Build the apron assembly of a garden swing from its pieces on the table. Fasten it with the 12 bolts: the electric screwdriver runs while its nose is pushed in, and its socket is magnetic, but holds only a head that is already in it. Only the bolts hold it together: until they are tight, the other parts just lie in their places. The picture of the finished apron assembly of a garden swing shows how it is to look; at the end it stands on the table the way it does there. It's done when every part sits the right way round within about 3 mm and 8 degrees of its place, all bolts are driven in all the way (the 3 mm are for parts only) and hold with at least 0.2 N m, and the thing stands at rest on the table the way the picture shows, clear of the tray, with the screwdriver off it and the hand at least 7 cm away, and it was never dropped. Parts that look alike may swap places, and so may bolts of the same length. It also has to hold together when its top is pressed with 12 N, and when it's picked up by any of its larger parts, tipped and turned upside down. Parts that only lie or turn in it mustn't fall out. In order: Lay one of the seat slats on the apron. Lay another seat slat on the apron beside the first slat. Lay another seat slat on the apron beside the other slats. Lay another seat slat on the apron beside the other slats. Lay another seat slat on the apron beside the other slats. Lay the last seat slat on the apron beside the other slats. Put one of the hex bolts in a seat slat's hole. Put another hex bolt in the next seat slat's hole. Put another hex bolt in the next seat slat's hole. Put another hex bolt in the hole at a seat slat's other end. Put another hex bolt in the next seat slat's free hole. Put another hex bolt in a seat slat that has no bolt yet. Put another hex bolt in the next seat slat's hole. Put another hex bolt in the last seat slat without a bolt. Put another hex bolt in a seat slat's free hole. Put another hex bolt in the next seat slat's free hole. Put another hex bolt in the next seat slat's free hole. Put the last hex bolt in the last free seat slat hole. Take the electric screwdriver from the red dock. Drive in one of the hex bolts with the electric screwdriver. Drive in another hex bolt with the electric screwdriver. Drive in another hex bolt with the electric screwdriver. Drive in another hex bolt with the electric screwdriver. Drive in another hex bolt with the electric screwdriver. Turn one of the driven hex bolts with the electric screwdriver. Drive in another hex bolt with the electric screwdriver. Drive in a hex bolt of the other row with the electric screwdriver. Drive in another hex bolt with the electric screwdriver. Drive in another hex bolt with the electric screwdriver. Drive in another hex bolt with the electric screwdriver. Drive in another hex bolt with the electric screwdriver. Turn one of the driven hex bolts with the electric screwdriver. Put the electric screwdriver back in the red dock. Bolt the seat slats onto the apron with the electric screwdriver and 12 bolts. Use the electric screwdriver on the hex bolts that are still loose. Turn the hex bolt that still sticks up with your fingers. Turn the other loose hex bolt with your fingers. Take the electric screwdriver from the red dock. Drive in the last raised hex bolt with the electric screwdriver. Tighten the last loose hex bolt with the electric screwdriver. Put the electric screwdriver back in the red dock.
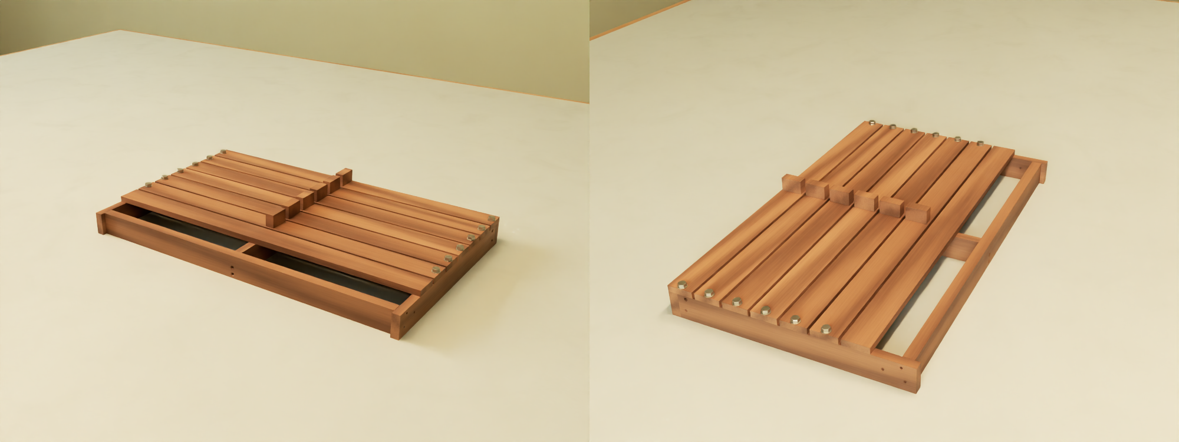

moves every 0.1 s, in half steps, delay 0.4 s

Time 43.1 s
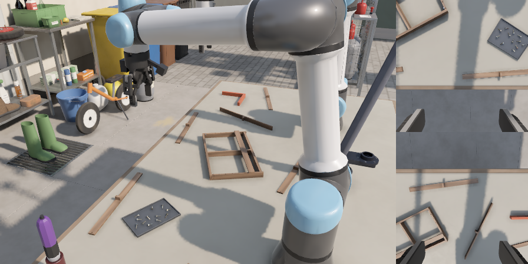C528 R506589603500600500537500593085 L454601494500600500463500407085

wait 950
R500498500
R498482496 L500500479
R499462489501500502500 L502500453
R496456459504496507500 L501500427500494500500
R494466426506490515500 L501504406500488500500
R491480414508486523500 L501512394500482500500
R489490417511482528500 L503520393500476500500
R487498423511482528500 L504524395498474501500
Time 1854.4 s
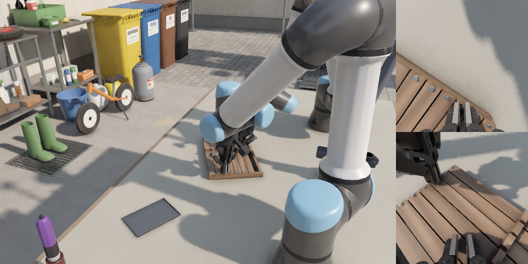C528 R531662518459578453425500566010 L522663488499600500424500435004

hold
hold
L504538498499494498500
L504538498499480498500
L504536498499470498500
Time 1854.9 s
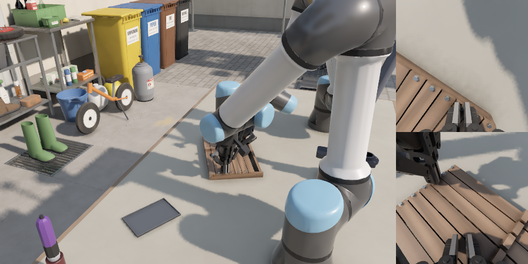C528 R531662518459578453425500566010 L522663488499600500424500435004

L503538496501468497500
L504538498501466497500
L504538498501464497500
L504538498499466498500
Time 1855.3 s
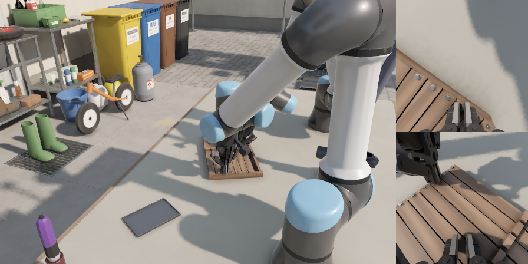C528 R531662518459578453425500566010 L521663488499600500430499429004

L505538497499466498500
L505538497501472497500
L505540497501484497500
hold
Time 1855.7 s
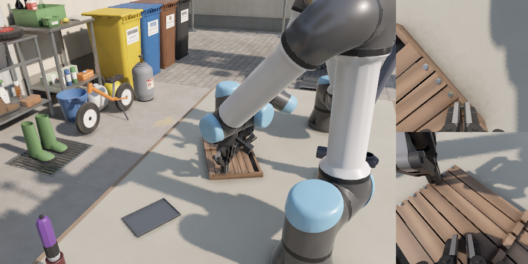C528 R531662518459578453425500566010 L521663488500600500449500414005

hold
hold
hold
hold
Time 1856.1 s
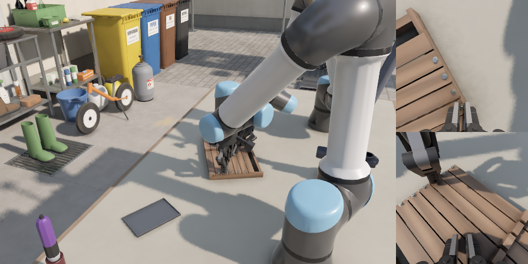C528 R531662518459578453425500566010 L521663488500600500463500407005

hold
hold
hold
hold
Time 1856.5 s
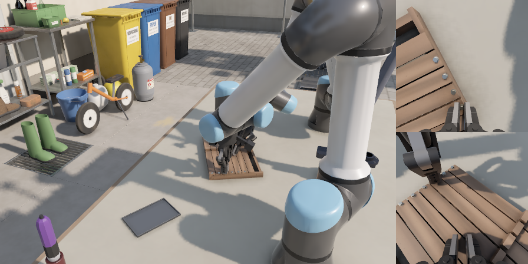C528 R531662518459578453425500566010 L521663488500600500463500407005

hold
hold
hold
hold
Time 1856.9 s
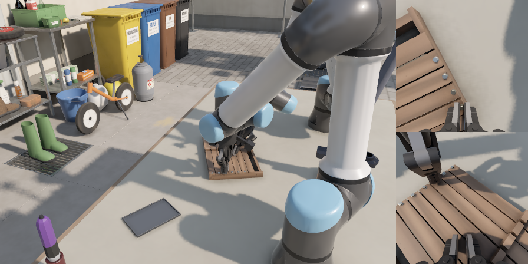C528 R531662518459578453425500566010 L521663488500600500463500407005

hold
hold
hold
hold
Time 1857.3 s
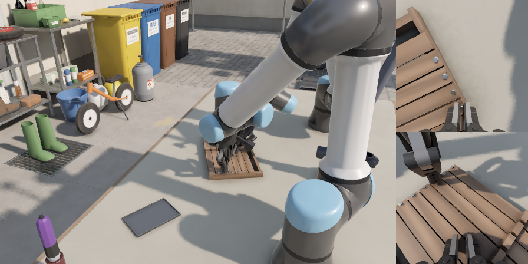C528 R531662518459578453425500566010 L521663488500600500463500407005

hold
hold
hold
hold
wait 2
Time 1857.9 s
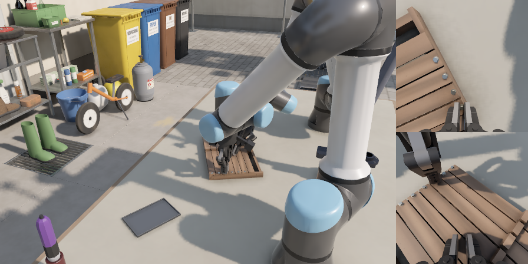C528 R531662518459578453425500566010 L521663488500600500463500407005

hold
hold
hold
hold
hold
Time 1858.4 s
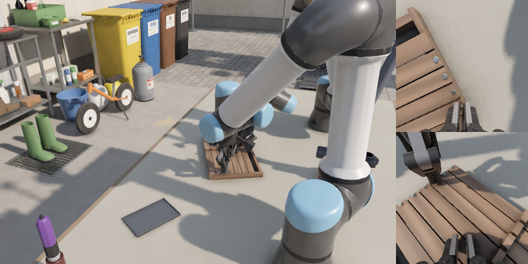C528 R531662518459578453425500566010 L521663488500600500463500407005

hold
hold
hold
hold
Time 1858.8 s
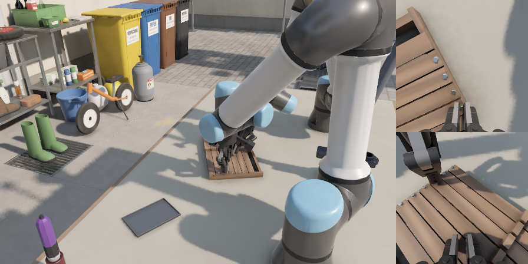C528 R531662518459578453425500566010 L521663488500600500463500407005

hold
hold
hold
hold
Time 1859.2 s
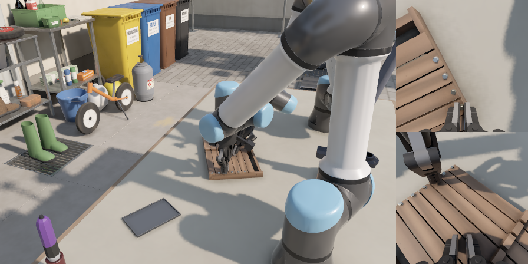C528 R531662518459578453425500566010 L521663488500600500463500407005

hold
hold
hold
hold
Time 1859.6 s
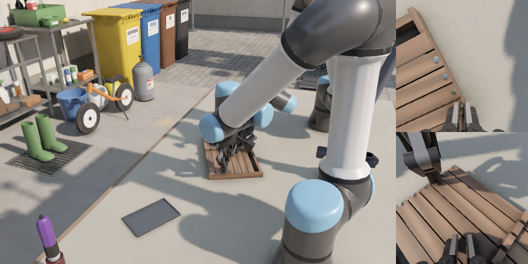C528 R531662518459578453425500566010 L521663488500600500463500407005

hold
hold
hold
hold
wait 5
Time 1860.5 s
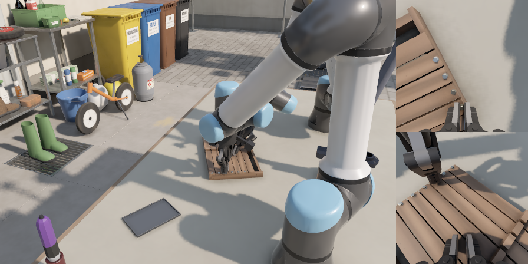C528 R531662518459578453425500566010 L521663488500600500463500407005

hold
hold
hold
hold
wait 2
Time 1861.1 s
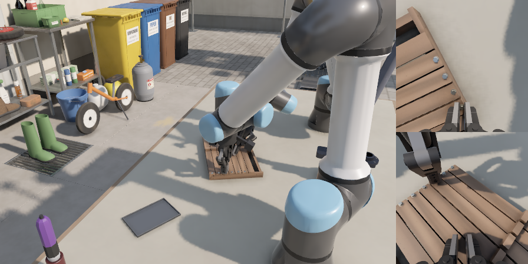C528 R531662518459578453425500566010 L521663488500600500463500407005

hold
hold
hold
hold
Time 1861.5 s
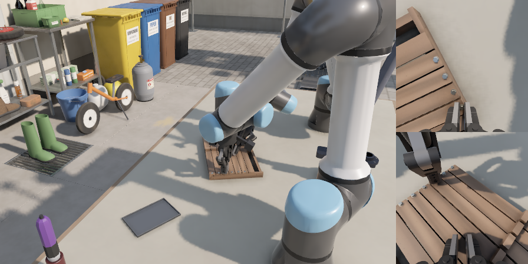C528 R531662518459578453425500566010 L521663488500600500463500407005

hold
hold
hold
hold
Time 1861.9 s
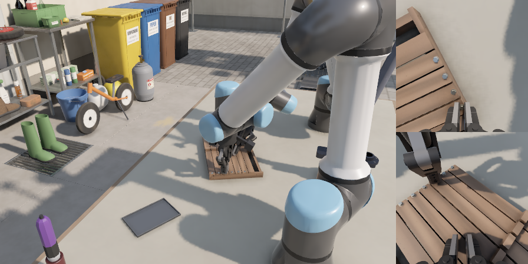C528 R531662518459578453425500566010 L521663488500600500463500407005

hold
hold
hold
hold
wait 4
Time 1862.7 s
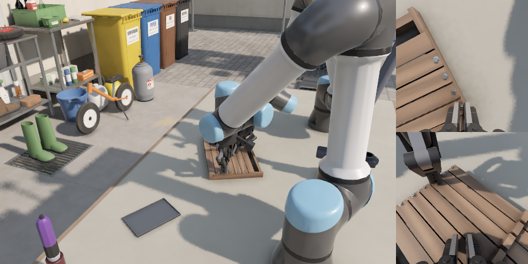C528 R531662518459578453425500566010 L521663488500600500463500407005

hold
hold
hold
hold
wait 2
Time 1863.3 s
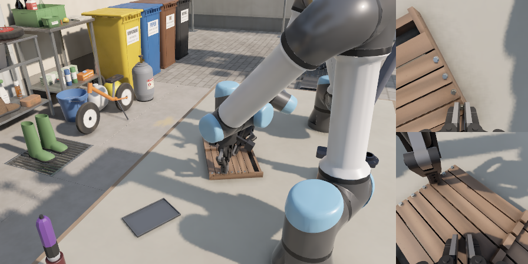C528 R531662518459578453425500566010 L521663488500600500463500407005

hold
hold
hold
hold
hold
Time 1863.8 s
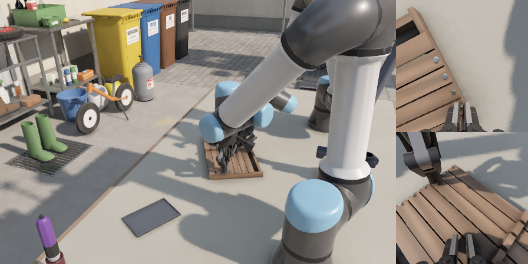C528 R531662518459578453425500566010 L521663488500600500463500407005

R502528499
R502532499
R502534499
hold
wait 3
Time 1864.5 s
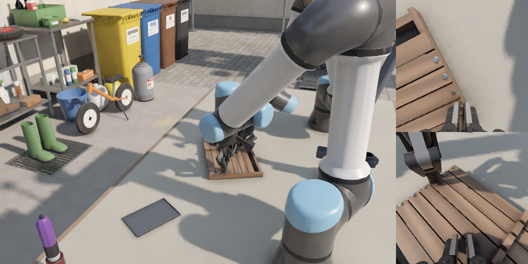C528 R531662518458578453425499566010 L521663488500600500463500407005

hold
hold
R502536499
hold
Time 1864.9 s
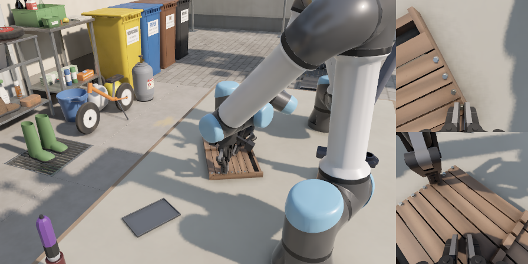C528 R531662518458578453425499566010 L521663488500600500463500407005

hold
L505536497
L504532500
L504530500
L503528501
hold
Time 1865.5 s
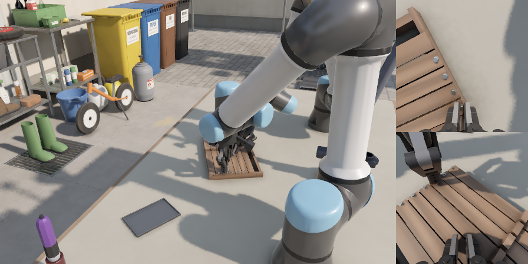C528 R531662518458578453425499566010 L521663488500600500463500407005

hold
hold
hold
hold
hold
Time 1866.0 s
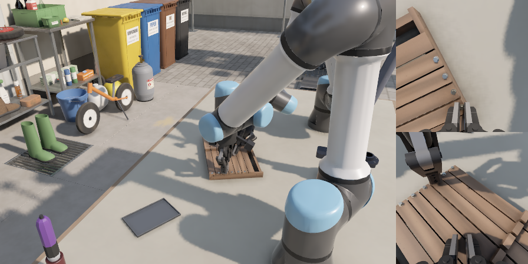C528 R531662518458578453425499566010 L521663488500600499463499407005

hold
hold
hold
hold
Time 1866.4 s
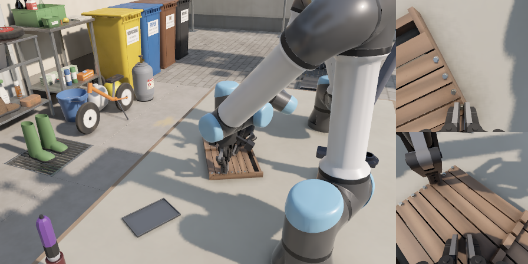C528 R531662518458578453425499566010 L521663488500600499463499407005

hold
hold
hold
hold
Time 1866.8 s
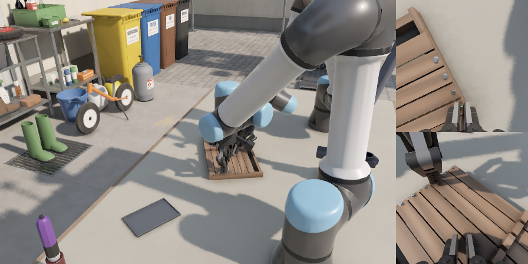C528 R531662518458578453425499566010 L521663488500600499463499407005

hold
hold
hold
hold
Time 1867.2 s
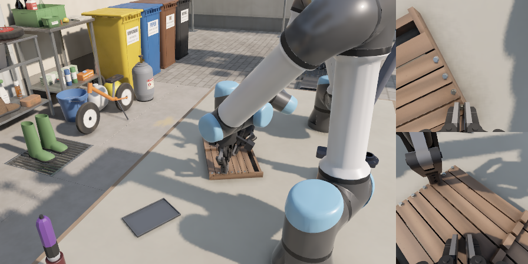C528 R531662518458578453425499566010 L521663488500600499463499407005

hold
hold
hold
hold
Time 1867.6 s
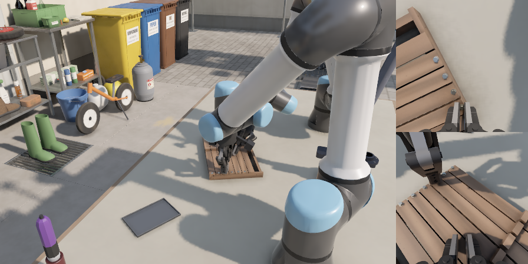C528 R531662518458578453425499566010 L521663488500600499463499407005

hold
hold
hold
hold
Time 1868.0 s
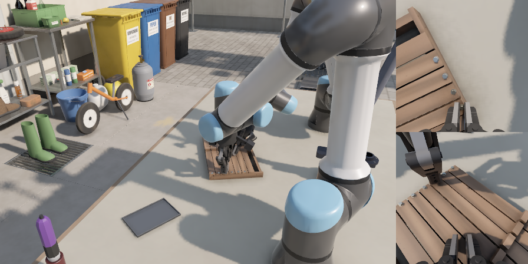C528 R531662518458578453425499566010 L521663488500600499463499407005

hold
L503526501
L502524504
hold
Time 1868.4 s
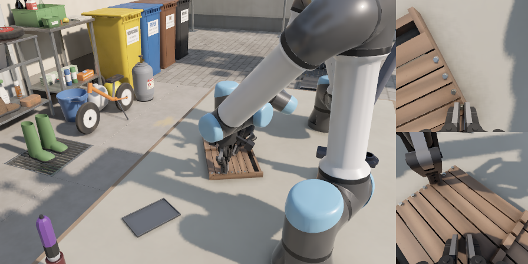C528 R531662518458578453425499566010 L521663488500600499463499407005

L500522504
hold
hold
hold
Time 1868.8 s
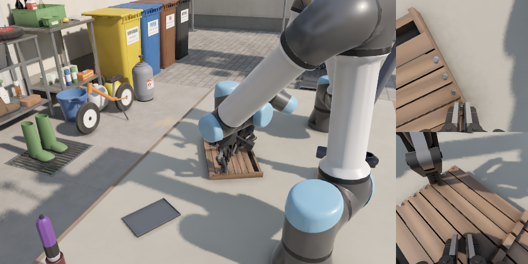C528 R531662518458578453425499566010 L521663488500600499463499407005

hold
hold
hold
hold
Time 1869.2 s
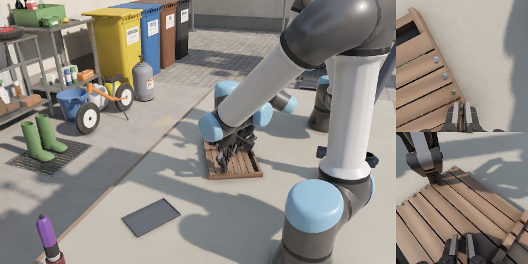C528 R531662518458578453425499566010 L521663488500600499463499407005

hold
hold
hold
hold
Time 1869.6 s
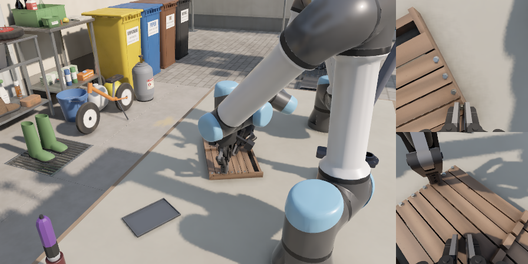C528 R531662518458578453425499566010 L521663488500600499463499407005

hold
hold
hold
hold
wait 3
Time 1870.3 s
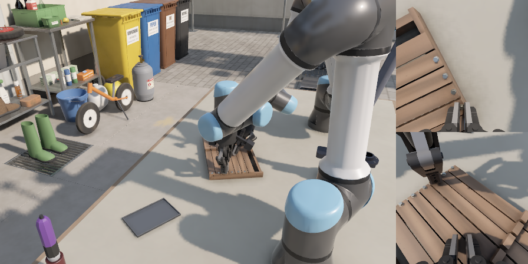C528 R531662518458578453425499566010 L521663488500600499463499407005

hold
hold
hold
hold
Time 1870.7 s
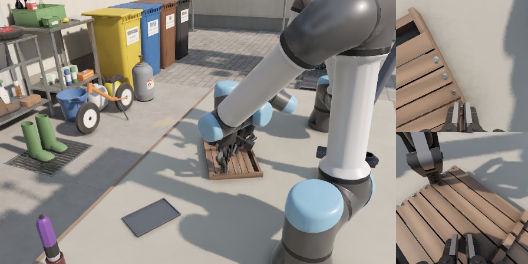C528 R531662518458578453425499566010 L521663488500600499463499407005

hold
hold
hold
hold
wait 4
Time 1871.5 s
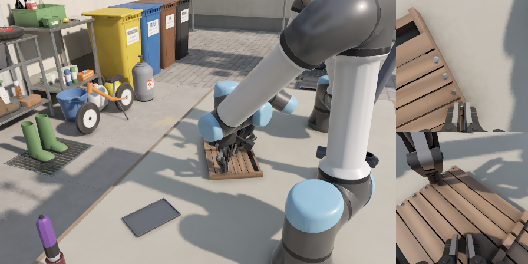C528 R531662518458578453425499566010 L521663488501600499463499407005

hold
hold
hold
hold
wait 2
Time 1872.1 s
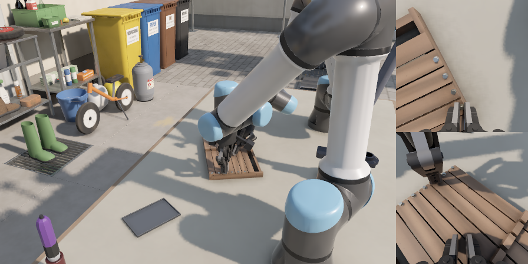C528 R531662518458578453425499566010 L521663488501600499463499407005

hold
hold
hold
hold
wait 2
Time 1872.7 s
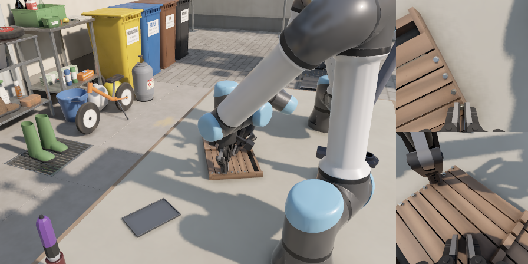C528 R531662518458578453425499566010 L521663488501600499463499407005

hold
hold
hold
hold
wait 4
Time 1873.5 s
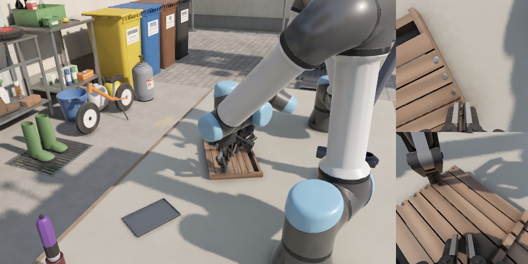C528 R531662518458578453425499566010 L521663488500600499463499407005

hold
hold
hold
hold
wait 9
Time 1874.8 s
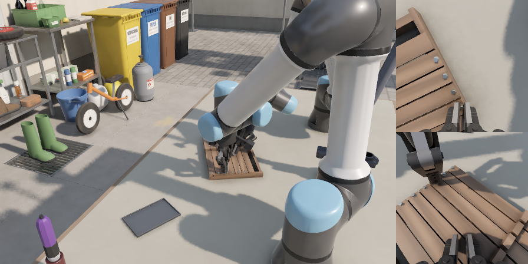C528 R531662518458578453425499566010 L521663488500600499463499407005

hold
hold
hold
hold
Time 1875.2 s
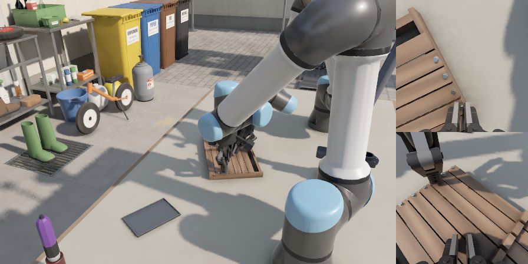C528 R531662518458578453425499566010 L521663488500600499463499407005

hold
hold
hold
hold
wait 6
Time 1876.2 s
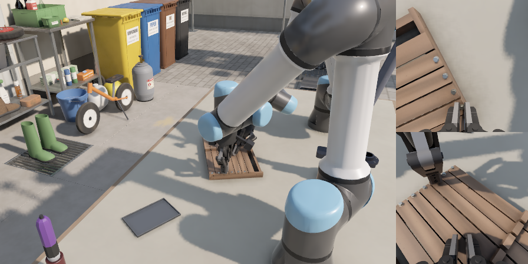C528 R531662518458578453425499566010 L521663488501600499463499407005

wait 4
L501522506
L499522507
L500522509
hold
L500520509
hold
hold
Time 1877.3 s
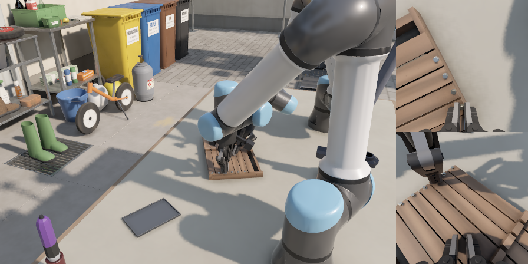C528 R531662518458578453425499566010 L521663488500600498463499407005

hold
hold
hold
hold
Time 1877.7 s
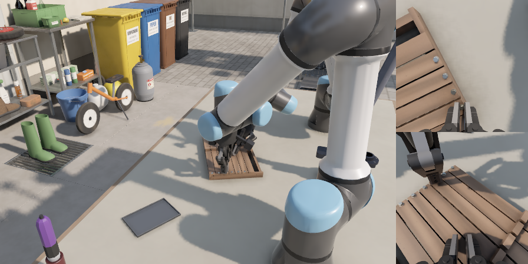C528 R531662518458578453425499566010 L521663489500600498463498407005

hold
hold
hold
hold
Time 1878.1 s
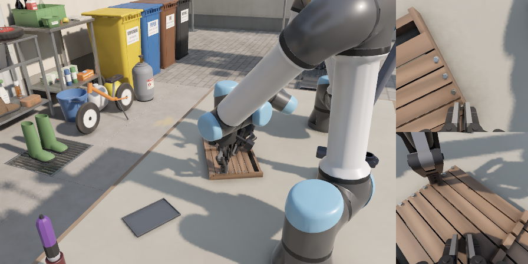C528 R531662518458578453425499566010 L521663489500600498463498407005

hold
hold
hold
hold
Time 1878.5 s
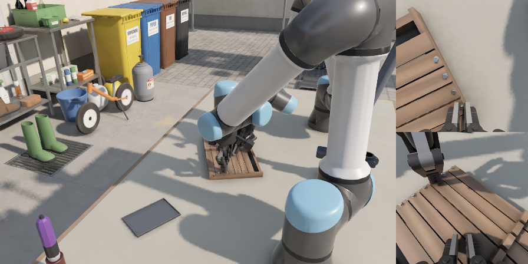C528 R531662518458578453425499566010 L521663489500600498463498407005

hold
hold
hold
hold
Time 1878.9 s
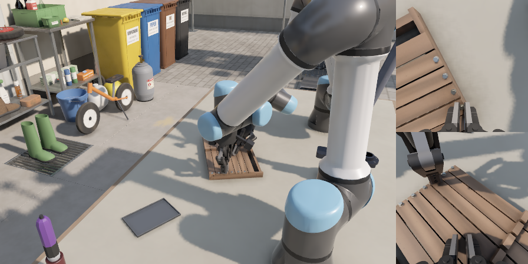C528 R531662518458578453425499566010 L521663489500600498463498407005

hold
hold
hold
hold
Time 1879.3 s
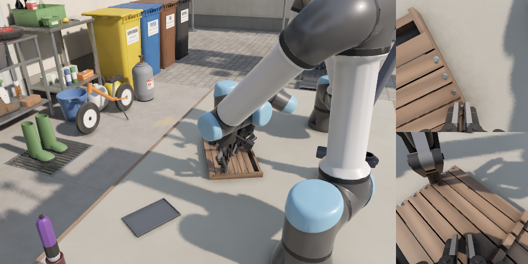C528 R531662518458578453425499566010 L521663489500600498463498407005

hold
hold
hold
hold
